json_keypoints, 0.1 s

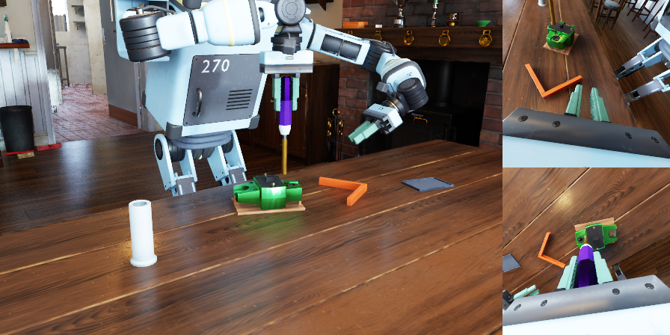R 509 -103 248, -1 1 -100, -37 -93 0, 28. L 452 197 122, -26 -78 -56, -95 32 0, 16. Base. Camera 1346 -773 405, -79 54 -28, 57 82 0
{"right": {"points": [509.7, -103.7, 367.5, 517.7, -80.5, 247.6, 500.1, -125.2, 247.4]}, "left": {"points": [483.1, 290.6, 190.0, 434.7, 202.3, 122.1, 469.1, 190.8, 122.3]}, "base": [0.0, 0.0, 0.000]}

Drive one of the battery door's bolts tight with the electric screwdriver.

{"right": {"points": [520.7, -129.9, 374.4, 523.5, -119.4, 254.4, 516.0, -138.4, 254.3]}, "left": {"points": [483.4, 289.9, 189.4, 434.7, 201.8, 121.6, 469.1, 190.3, 121.6]}, "base": [0.1, -0.2, 0.000]}
